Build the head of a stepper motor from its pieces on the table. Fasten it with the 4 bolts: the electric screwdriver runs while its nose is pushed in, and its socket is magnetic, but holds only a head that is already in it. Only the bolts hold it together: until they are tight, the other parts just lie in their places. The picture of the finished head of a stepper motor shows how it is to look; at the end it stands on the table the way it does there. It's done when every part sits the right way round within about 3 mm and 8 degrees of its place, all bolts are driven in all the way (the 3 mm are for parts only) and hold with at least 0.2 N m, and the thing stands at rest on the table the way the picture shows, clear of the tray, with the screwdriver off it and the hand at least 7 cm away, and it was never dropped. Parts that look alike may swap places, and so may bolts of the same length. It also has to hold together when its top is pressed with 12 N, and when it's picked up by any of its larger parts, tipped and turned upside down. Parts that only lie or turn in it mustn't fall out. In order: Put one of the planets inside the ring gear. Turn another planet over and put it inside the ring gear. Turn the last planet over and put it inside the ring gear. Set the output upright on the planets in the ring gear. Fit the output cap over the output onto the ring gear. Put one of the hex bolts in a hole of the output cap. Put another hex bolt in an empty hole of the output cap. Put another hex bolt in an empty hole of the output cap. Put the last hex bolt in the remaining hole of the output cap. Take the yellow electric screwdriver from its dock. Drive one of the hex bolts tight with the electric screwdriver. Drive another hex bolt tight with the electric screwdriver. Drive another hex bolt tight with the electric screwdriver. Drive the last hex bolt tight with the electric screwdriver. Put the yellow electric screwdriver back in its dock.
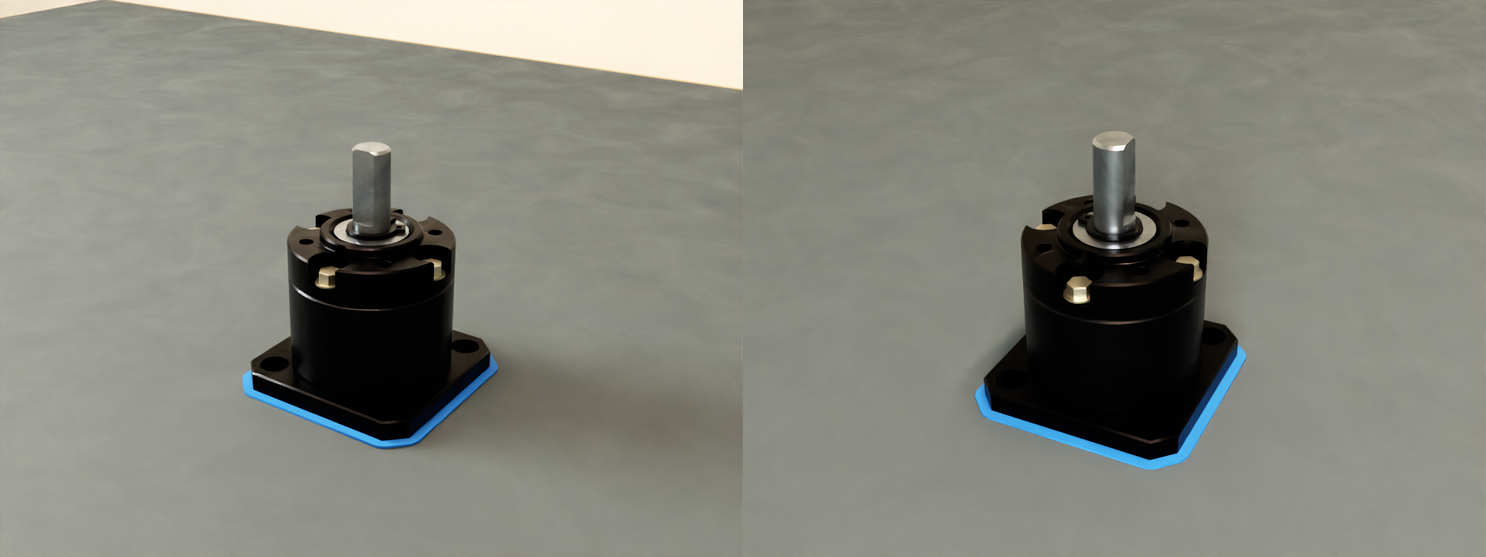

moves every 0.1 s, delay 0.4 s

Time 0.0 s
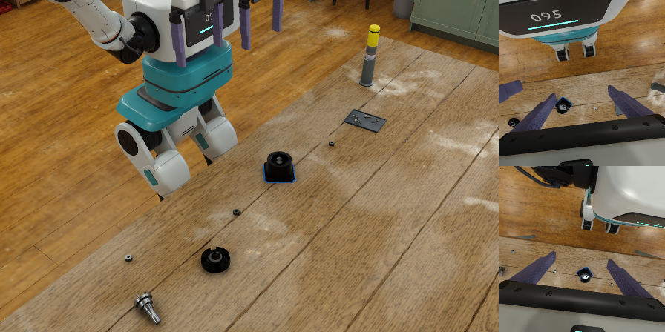C540 R467669560499600501561500579128e397607532 L508672592501600500562499579128e553631646

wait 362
B500500497
R498500499500501500500 L499500498500501500500 B500500490
R495500498500502500500 L497500495500502500500 B500500482
R492500497500503500500 L495500493500503500500 B500500474
R491500498500503500500 L494500493500503500500 B500500466
R491500498500503500500 L494500493500503500500 B500500458
R491500498500504500500 L494500493500504500500 B500500451
R491500499500504500500 L494500493500504500500 B500500445
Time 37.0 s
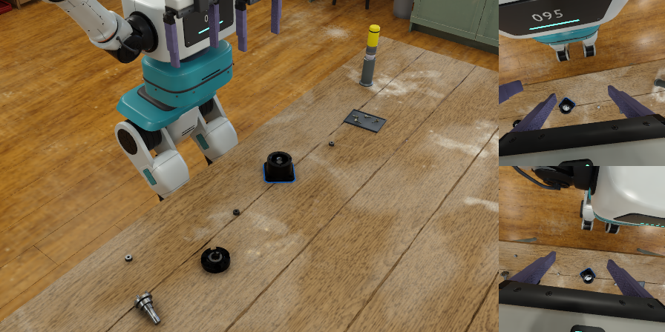C540 R461669558499600501567500574128e390608534 L504672587501600500568499573128e552631639

R491500500500503500500 L494500494500503500500 B500500440
R492500500500502500500 L495500495500502500500 B500500435
R493500500500502500500 L495500496500502500500 B500500430
R494500500500502500500 L495500497499502500500 B500500426
R495500501500502501500 L495500497499502500500 B500500423
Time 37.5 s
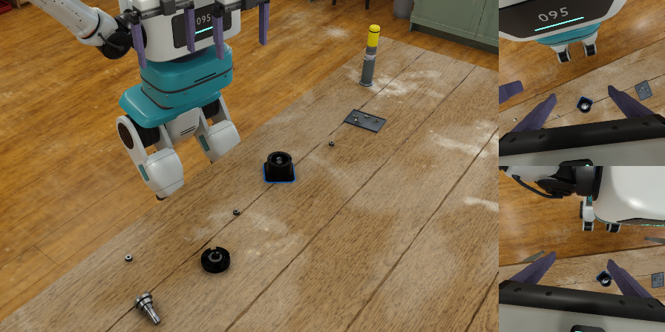C540 R441669556500600501584500554128e367610547 L491672572501600500584499554128e548630613

R496500501500502501500 L496500498500502500500 B500500420
R497500501 L497500499 B500500419
R497500501500501500500 L498500499500501500500 B500500419
L499500500 B500500419
B500500420
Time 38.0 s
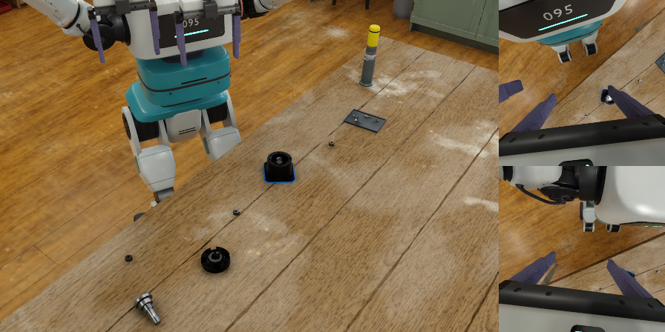C540 R417669560500600501597500524128e344612573 L468672560501600499597499523128e536630582

B500500422
R501500499 L501500500 B500500425
R502500498500499500500 L503500500500499500500 B500500428
R503500498500498500500 L504500500 B500500432
R504499497500498500500 L505500499500498500500 B500500437
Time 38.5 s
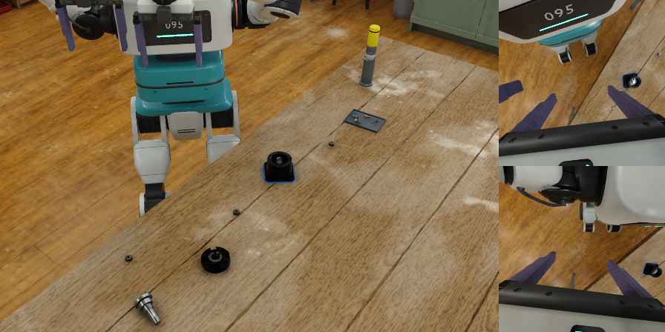C540 R395669572500600501600500493128e329612606 L444672555501600499600499492128e515630556

R504499496500498500500 L505500499500498500500 B500500443
R505500495500498500500 L506500499500498500500 B500500450
R505501494500497500500 L507500499500497500500 B500500456
R505500494500497500500 L508500498500497500500 B500500463
R505500494500497500500 L508500498500497500500 B500500471
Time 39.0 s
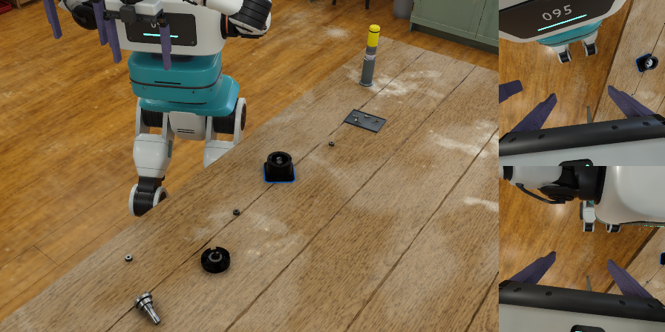C540 R383669584501600501596500471128e327611634 L427672557501600499595499469128e496631540

R505500493500497500500 L509500498500497500500 B500500479
R505500492500497500500 L510500498500496500500 B500500487
R506500492500496500500 L509500498500496500500 B501500495
R506500493500496500500 L509500498500497500500 B510500499
R504500494 L507500497500498500500 B525500500
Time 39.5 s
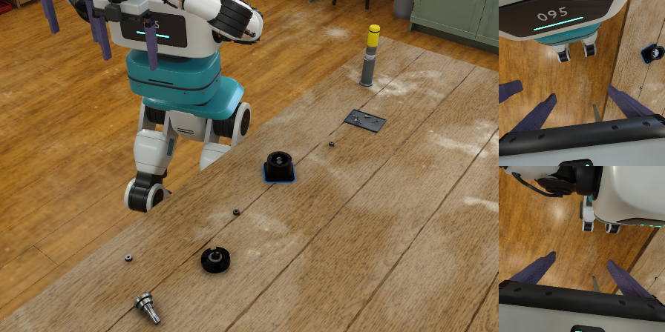C540 R379669589501600501593500463128e331609645 L421672558500600499593499462128e487631533

R501501494500499500500 L503501496500498500500 B539500500
R500501495500499500500 B546500500
B544500500
B534500500
B517500500
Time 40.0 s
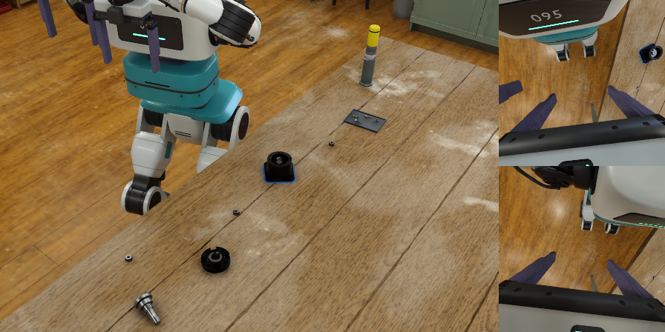C540 R378669577501600501595500467128e329607633 L422672548500600498594499467128e487631523

L502499502500500500500 B504500503
R502499502 L503499502 B499500508
R503500497500498500500 L505500500500498500500 B500500515
R504500493500497500500 L506501497500497500500e509497501 B502500523
R506500493500497500500 L508500498500497500500 B505500531
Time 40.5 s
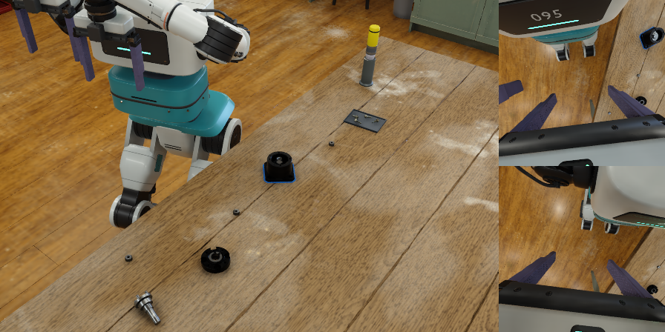C540 R373669562501600501595500468128e324607618 L417672534500600499594499467128e483631509

R507500494500497500500 L509499499500497500500 B506500538
R506500494500497500500 L508500499500497500500 B507500544
R505500495500497500500 L508500499500497500500 B508501550
R505500495500497500500 L508500500500497500500 B508501555
R506500495500497500500 L507500500500497500500 B509500561
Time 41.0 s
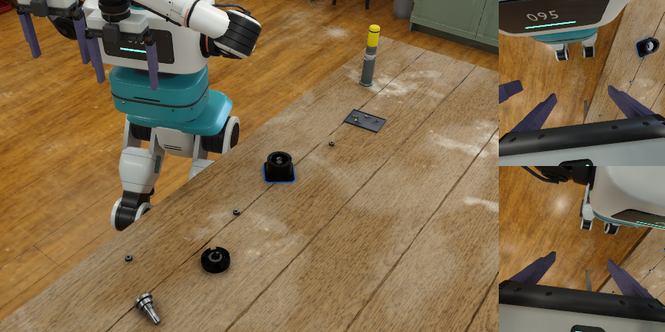C540 R381669553501600501598500482128e326606603 L428672531501600499598499481128e496631513

R505500497 L506500501500498500500 B509500566
R505500497500498500500 L506500501500498500500 B510501570
R506500497500497500500 L506500501500498500500 B511501573
R505500498 L505500501500498500500 B511501577
R503500498500499500500 L503500501 B511501579
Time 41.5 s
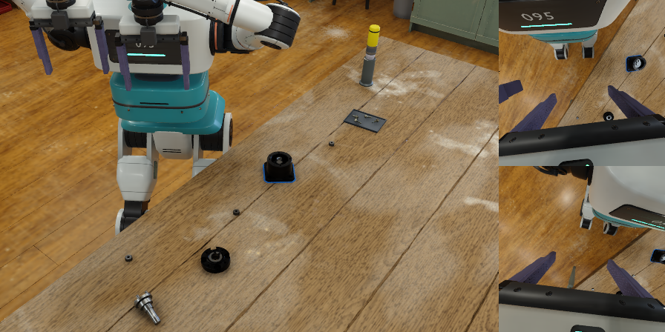C540 R396669536500600502600500509128e332604573 L448672528501600499600499509128e518631526

R503500500499499500500e501502495 L503499502500499500500 B511501581
R503500500499499500500 L503500502 B512501582
R502500500500499500500 L502500501500499500500 B512501582
R501500500 B512500582
B511500581
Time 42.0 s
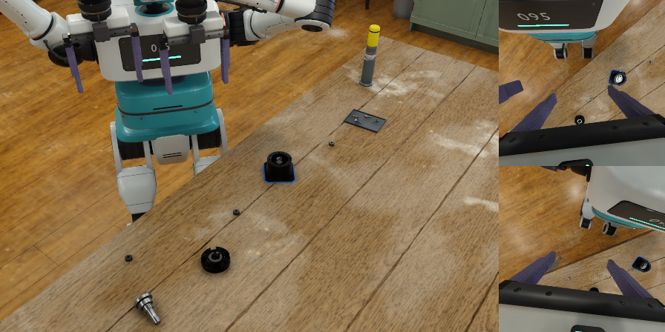C540 R421669522499600501591500542128e348604536 L473672531501600499591500540128e540631550

R499500500 L499500500 B511501580
R499500500 B511501577
R499500500500501500500 L499500499500501500500 B511501574
R497500499 L498500497 B510501571
R496500499500502500500 L498500497501502500500 B509501567
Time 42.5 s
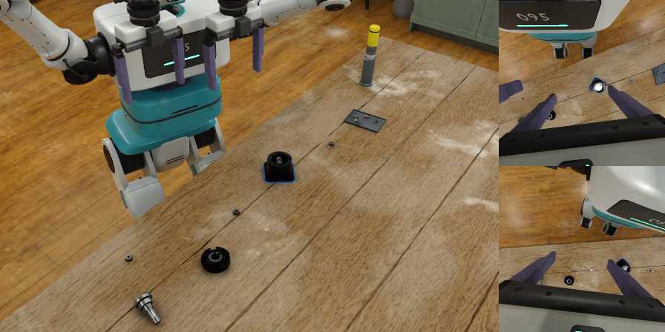C540 R448669516499600501573500568128e375604506 L494672540501600499574500568128e553631580

R495500499 L498500497 B509500562
R494500498500502500500 L497500495500502500500 B508500556
R494500497500502499500e491500502 L497500494500502500500 B507500550
R494500498500503499500 L497500495500502500500 B507500545
R494500498500503500500 L497500495500503500500 B506500539
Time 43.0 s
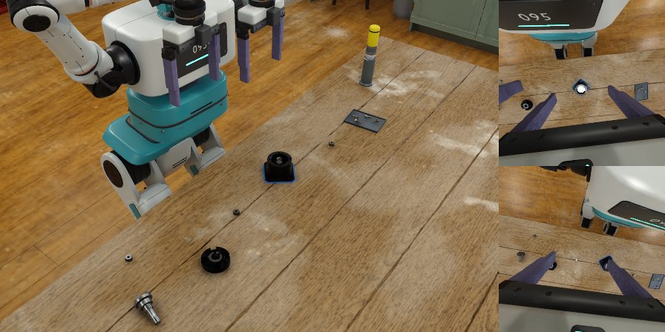C540 R470669517499600500554500584128e401605489 L509672552501600500555499583128e555631605

R494500497500503501500 L497500493500503500500 B504501531
R493500496500503500500 L497500493500503500500 B503501524
R493500496500503500500 L497499493499503499500 B503500517
R493500495500503500500 L497500491500503500500 B502499510
R492500495500503500500 L497500491500503500500
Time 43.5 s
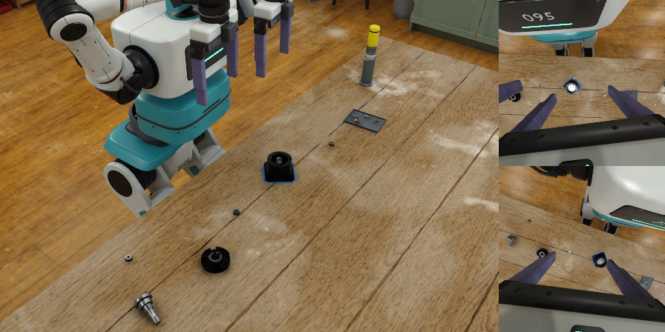C540 R481669519498600500545500589128e417605482 L515672558501600500545499589128e552631618

R493500496500503500500 L496500493500503500500
R495500498500502500500 L497499495
R498500499 L500500497500501500500
R499500499 L500501499
hold
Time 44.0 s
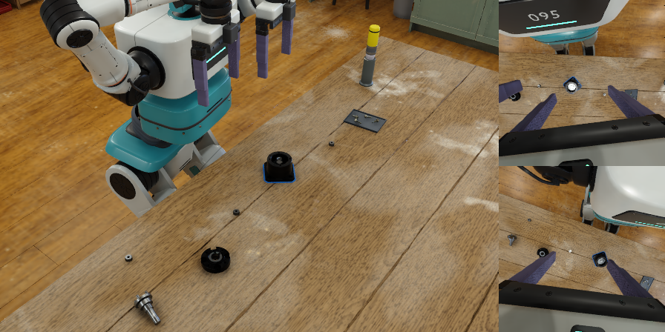C540 R480669517499600501547500588128e416607479 L515672556501600500547499588128e551631616

hold
hold
hold
hold
hold
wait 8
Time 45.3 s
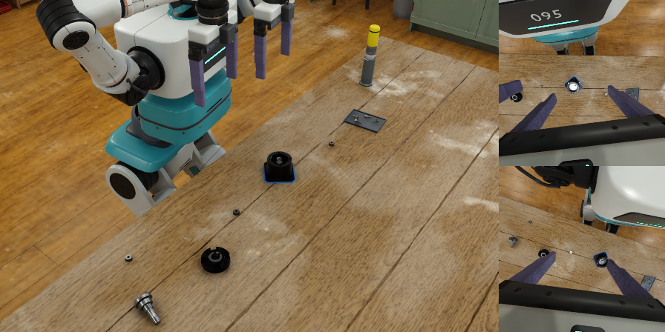C540 R479669517499600501547500588128e416607478 L515672555501600500548499588128e551631616

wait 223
L500498500500499500500
L501490500500497500500e494488505
L507487501501493500490e491480511
L519496504501486500500e493483520
L530509508501479500479e498491526
L537521511501473500500
L537529511502468500488e508509522
L536533510502465499500
L535533510502464498487
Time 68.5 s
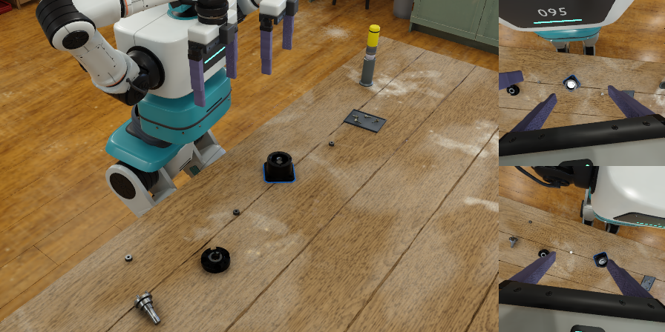C540 R479669517499600501547500588128e416607478 L520670556501600502533498594116e548624623

L534533510503463498500
L532532509503464498488e504509509
L529532507502464498500
L525532506502465497489
L520533505502468497500
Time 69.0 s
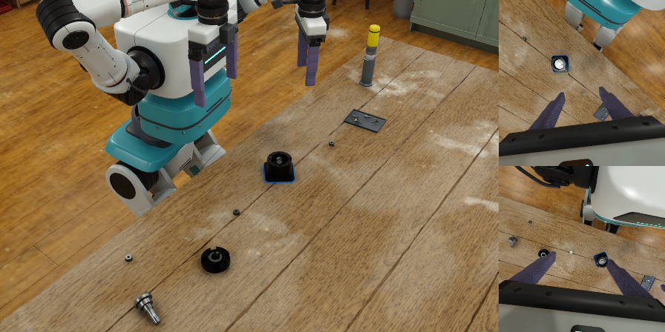C540 R479669517499600501547500588128e416607478 L540686563500600506470494595082e552631633

L516533504502471497492
L512532504502473497500e503506498
L508531503502476498500
L506529502501478498500
L505528502501480498500
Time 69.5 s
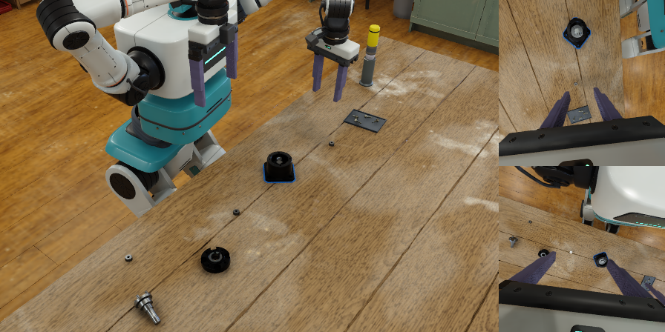C540 R479669517499600501547500588128e416607478 L554704567498600510418493557051e555636635

L503526502501482498500
L502524501501484498500
L502523500501486498500
L501522500501487498500
L501522500501488498500e501504493
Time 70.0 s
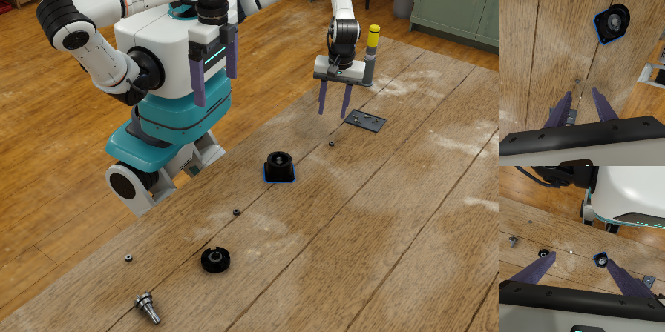C540 R479669517499600500547500588128e416607478 L557721568497599512401495516051e557641633

L500520499501489498500
L500518500501491499500
L501517501500493499500
L500514500500496499500
L499510499500498500500
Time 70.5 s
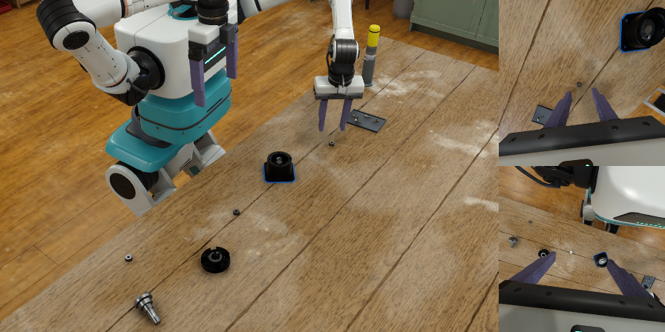C540 R479669517499600501547500588128e416607478 L558734568497599514400499490051e558644629

hold
L500501500
hold
hold
hold
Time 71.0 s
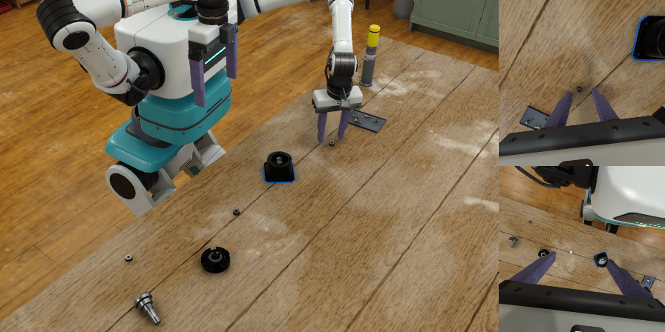C540 R479669517499600501547500588128e416607478 L557741568497599514402500481051e559647628

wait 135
L500500500500501500493
L501500499502505500500
L502500497505509499482
L502501497507514499500
L503502498508517500497
L502503500508517500500
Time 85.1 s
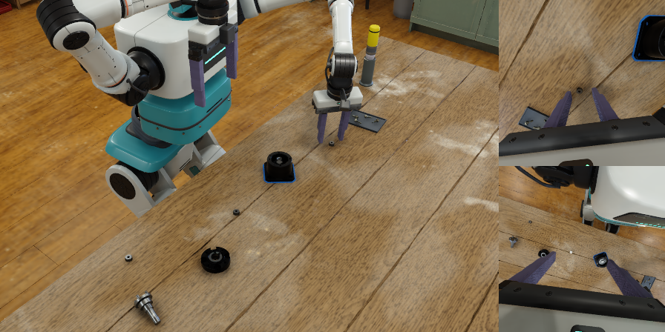C540 R479669517499600501547500588128e416607478 L558741568497599514402500482051e559647627

L501503501507514500500
L501504501505509500500
L501505500503504500500
L500506500501502500500
L500506500500501500480
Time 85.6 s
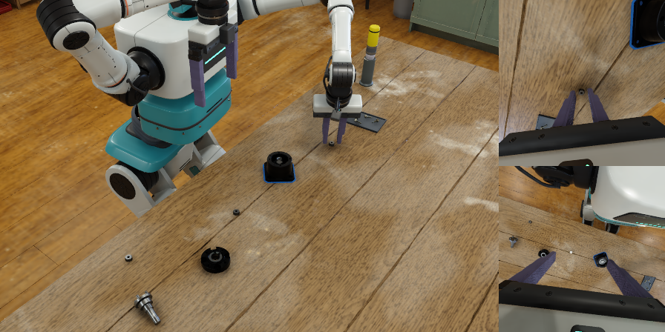C540 R479669517499600500547500588128e416607478 L559742567504596528401501510030e558648616

L500504500
hold
L500500500
hold
hold
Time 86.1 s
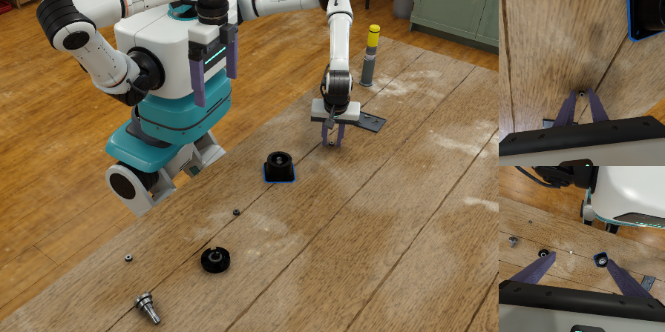C540 R479669517499600500547500588128e416607478 L559745567505595531401500517030e558650614

L500500500500500500494
L500498500497500501504
L500496500493500502500
L500495500488500502500
L500495500482499503500
L501495500477499504500e502501559
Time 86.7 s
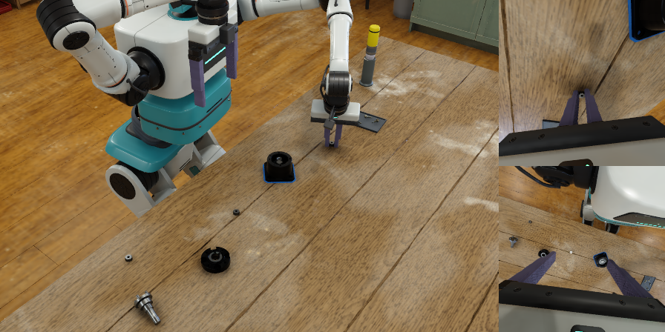C540 R479669517499600501547500588128e416607478 L559745567505595529401500517015e558650616

L501495500473500505500
L500497500470501506500
L499498500468500506500
L499498500467500506500
L499498501467500506500
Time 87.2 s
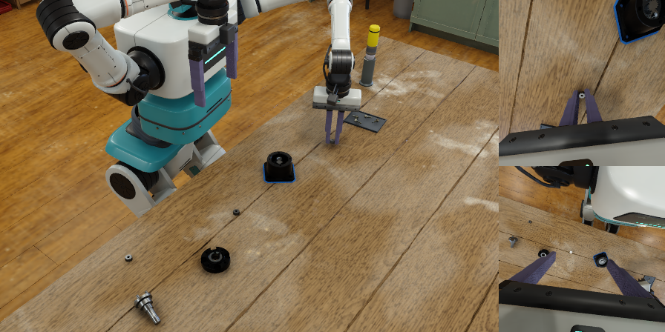C540 R479669517499600501547500588128e416607478 L559742567499600493401500516015e559651643

L500500501469500506500
L501501500472500505500
L501502500475500504500
L501503501478500503500
L501504501483500502500
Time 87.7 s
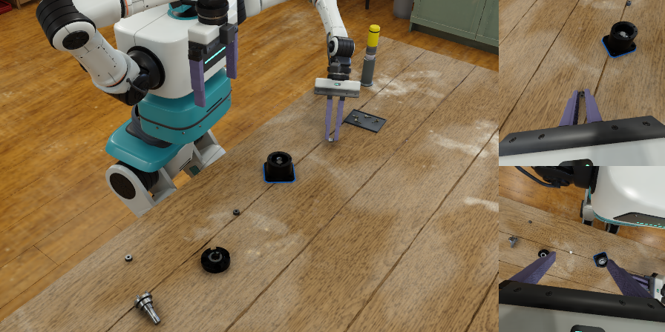C540 R479669517499600501547500588128e416607478 L559742568488577438402499518015e546667678

L501504500488500501515
L500503499494500500500
L499501499498500500500
hold
hold
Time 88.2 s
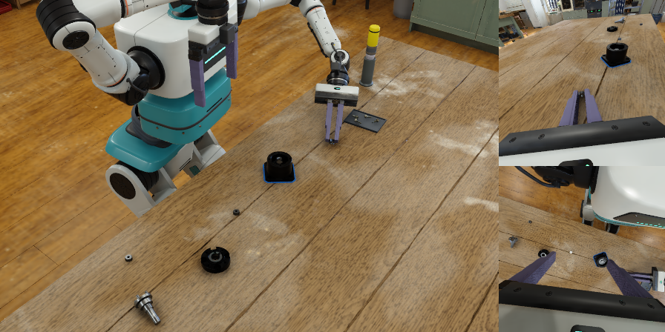C540 R479669517499600501547500588128e416607478 L559744569485549414402499517015e539677685

L500500500
hold
L500499500502500500500
L500498500505500499500
L499497501510500498500
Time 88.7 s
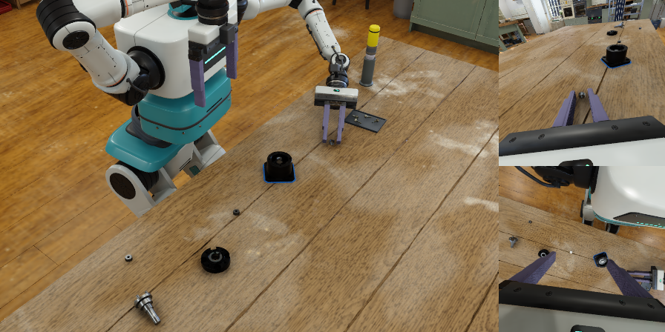C540 R479669517499600501547500588128e416607478 L559745569485548413402500517030e539678685

L499497501516500498500
L499498500520500497500e514477487
L499499500523500496500
L500499500527500495500
L501500500532500495500
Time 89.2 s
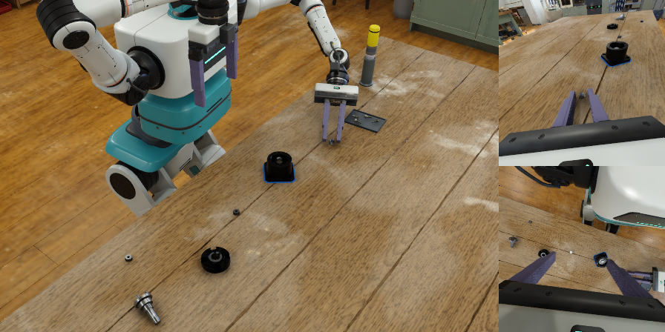C540 R479669517499600500547500588128e416607478 L559743569486560421402499517030e541673684

L503500501535499494500e530464439
L502500502536499494500
L501499501537499494500
L500500500537500494500
L499502501536500494500e499485408
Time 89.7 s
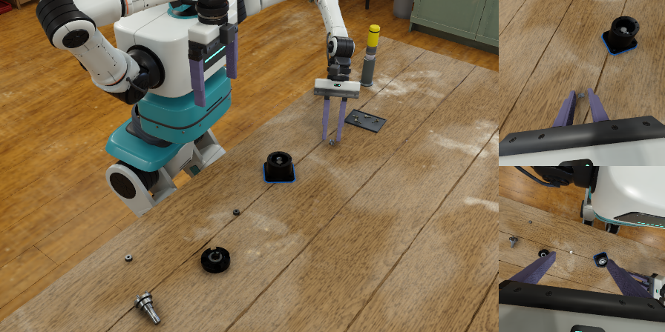C540 R479669517499600500547500588128e416607478 L559742569493593464402500517030e554657663

L499502501535500494500
L499501501533501494500
L499502500530501495500
L499502500526501495500
L500502500522500496500
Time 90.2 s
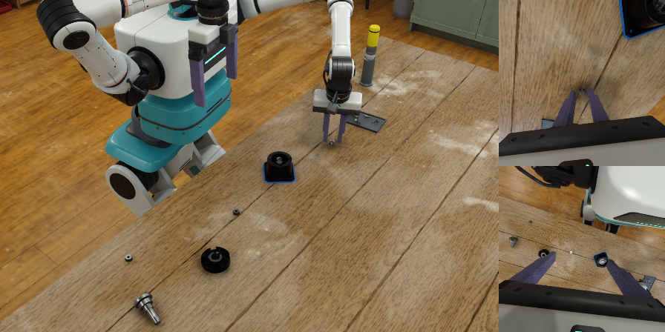C540 R479669517499600500547500588128e416607478 L560742569505595531401500516030e557647616

L501502500516500497500
L500503500511501498500
L500503500506501498500
L500501500502500499500
hold
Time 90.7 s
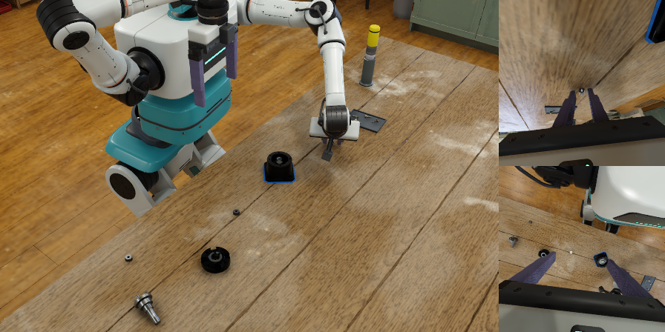C540 R479669517499600500547500588128e416607478 L559743568511571570401500516030e547659586

hold
hold
hold
hold
hold
hold
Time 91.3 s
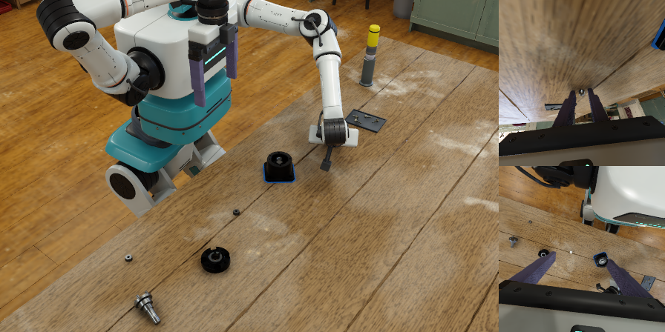C540 R479669517499600501547500588128e416607478 L559743568512566574401500516030e545662583

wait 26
L500501500500500500479
hold
L500500500
hold
hold
hold
L500499500499500500500
L501497500496500501504
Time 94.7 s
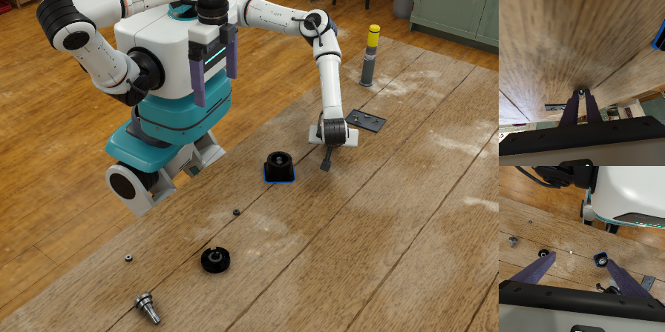C540 R479669517499600501547500588128e416607478 L559743568512566574401500516015e545662583

L501496500492500502500
L500496500487500502500
L500496500481500503500
L500497501477500504500
L500498501475499505500
L499499500473499506500e516484564
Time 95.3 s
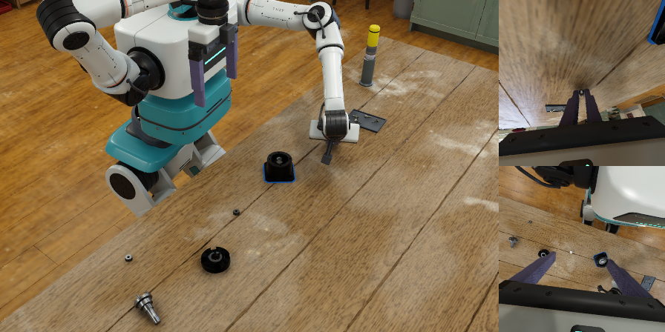C540 R479669517499600501547500588128e416607478 L560742568511575565401500517015e549656590

L500500500471500506500
L500501500470500505500
L499502500472500505500
L499502499473500505500
L500504500476500505500
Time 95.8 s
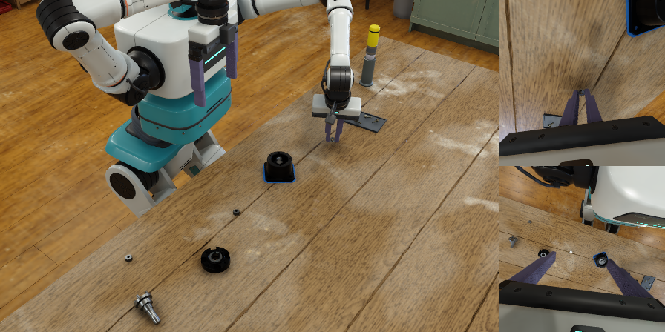C540 R479669517499600501547500588128e416607478 L560741569504598521401500517015e558646623

L501505501479500504500
L500505500483500503500
L500505500489499502500
L501504500494499501515
L500503500
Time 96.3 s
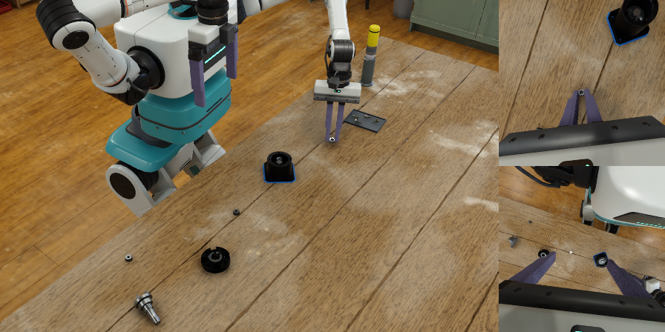C540 R479669517499600501547500588128e416607478 L559743569495596473401500517015e556655658

hold
hold
hold
hold
L500498500501500500503
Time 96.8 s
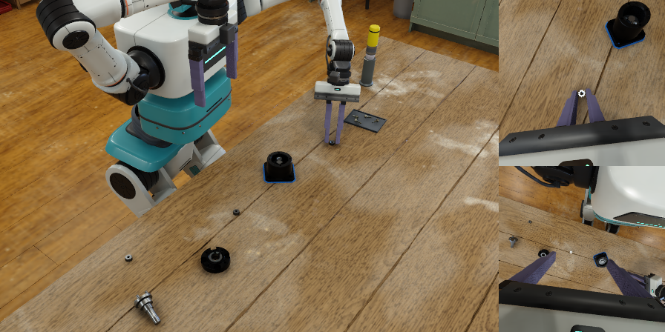C540 R479669517499600501547500588128e416607478 L560745569494592462401500516030e554659664

L500496501504501499500
L500494502510501498508
L501494503516500497500e509479467
L501495503520499497508
L500497503522499497500
L500498501520500496500
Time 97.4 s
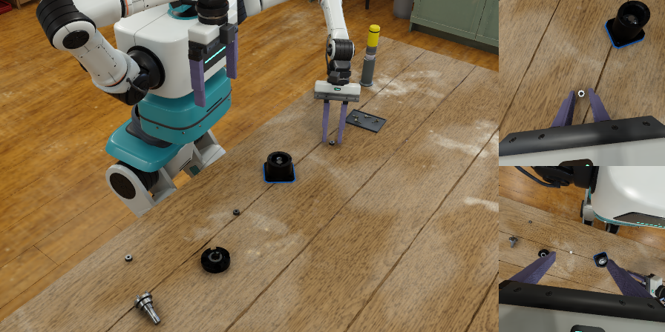C540 R479669517499600500547500588128e416607478 L559744570494594467401500517041e555657661

L500498500517501497500
L500499499513500498500
L500500499509500499500
L500500499505500499500
hold
